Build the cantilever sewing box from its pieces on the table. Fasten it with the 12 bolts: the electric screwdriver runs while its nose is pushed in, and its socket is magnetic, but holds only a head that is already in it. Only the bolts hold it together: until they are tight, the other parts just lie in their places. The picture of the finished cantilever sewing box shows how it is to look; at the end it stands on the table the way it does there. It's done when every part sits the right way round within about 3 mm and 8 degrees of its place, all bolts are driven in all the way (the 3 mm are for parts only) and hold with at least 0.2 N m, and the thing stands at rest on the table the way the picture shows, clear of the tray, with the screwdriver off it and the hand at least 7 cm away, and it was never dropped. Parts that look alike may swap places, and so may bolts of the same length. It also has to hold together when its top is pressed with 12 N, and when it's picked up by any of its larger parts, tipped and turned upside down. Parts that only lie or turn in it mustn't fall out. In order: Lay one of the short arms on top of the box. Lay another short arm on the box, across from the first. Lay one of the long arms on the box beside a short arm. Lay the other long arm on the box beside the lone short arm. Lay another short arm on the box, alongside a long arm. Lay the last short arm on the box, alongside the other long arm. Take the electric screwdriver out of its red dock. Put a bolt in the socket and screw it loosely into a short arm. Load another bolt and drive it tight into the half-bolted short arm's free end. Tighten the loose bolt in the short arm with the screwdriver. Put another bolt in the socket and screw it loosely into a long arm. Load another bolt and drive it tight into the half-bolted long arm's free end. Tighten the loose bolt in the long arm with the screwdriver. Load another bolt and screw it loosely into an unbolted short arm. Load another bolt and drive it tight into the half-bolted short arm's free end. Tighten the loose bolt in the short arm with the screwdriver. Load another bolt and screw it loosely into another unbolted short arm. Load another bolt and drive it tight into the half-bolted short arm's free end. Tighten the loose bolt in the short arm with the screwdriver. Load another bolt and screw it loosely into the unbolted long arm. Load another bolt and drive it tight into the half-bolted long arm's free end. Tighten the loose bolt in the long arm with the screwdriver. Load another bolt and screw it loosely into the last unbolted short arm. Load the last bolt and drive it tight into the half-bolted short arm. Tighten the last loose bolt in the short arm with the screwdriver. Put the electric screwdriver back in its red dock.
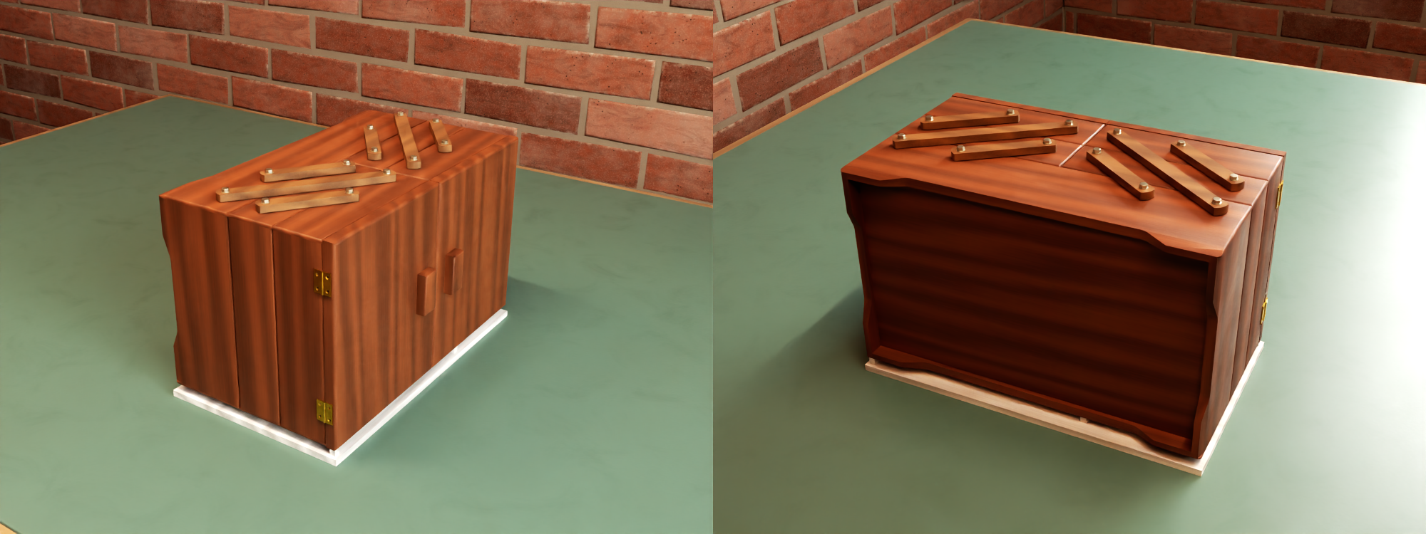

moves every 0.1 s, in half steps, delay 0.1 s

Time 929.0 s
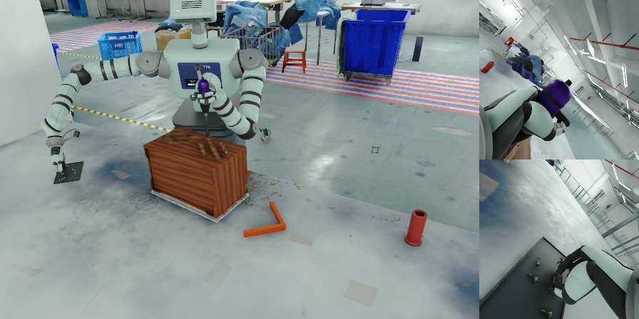C530 R315690562504600502515502401000t514536590i516543591m505538553e319613649 L460598517441495419419499559000t511464596i517473597m505463569e499661596

Rt501500498i500501498m500500505 L502496502
Rt501493500i499507500m500499507
Rt500491501i498508501 Li504518486
Rt500492501m500500505
Rm500500504
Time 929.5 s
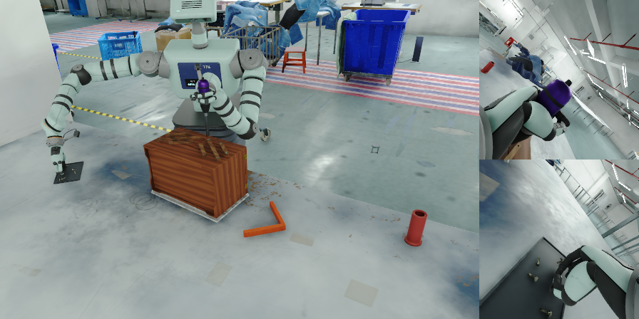C530 R315690562504600503515502401000t515530590i516549591m506537559e319613649 L460598517441495419419499559000t511464596i517473598m505463569e499661596

Rt500498500m500500502 Li504519485
Rm500500501
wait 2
R500494502
R498492502
R492486500
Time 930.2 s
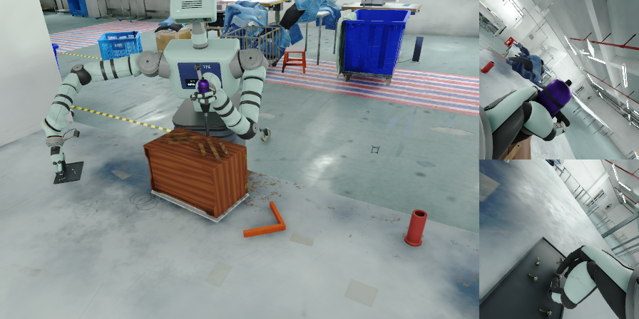C530 R314689562504600503515502401004t514527590i515551592m506537562e319613649 L460598517441495419419499559000t511463596i517473598m505463569e499661596

R486482501
R486482499
R490484499
R496490500
hold
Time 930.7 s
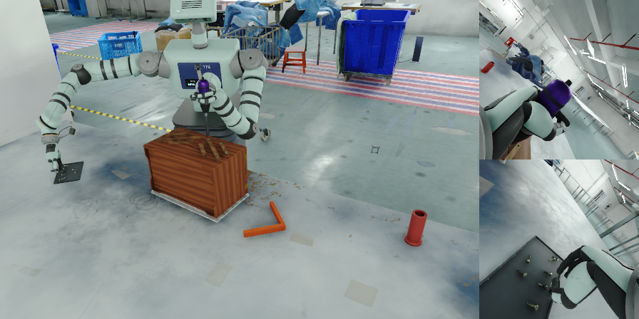C530 R311686561504600503515502401004t514527590i515551592m506537562e319612649 L460598517441495419419499559000t511463596i517473598m505463569e499661596

hold
hold
hold
hold
hold
hold
hold
hold
hold
hold
hold
hold
hold
hold
hold
hold
hold
hold
hold
hold
hold
hold
hold
Li504518486
hold
hold
Li504519485
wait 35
Li504518486
hold
hold
Li504519485
hold
R502494502498504500500t500499500i499502500
R502492502498508500500
R502492504498516498500i500502500
R502490504498526496500
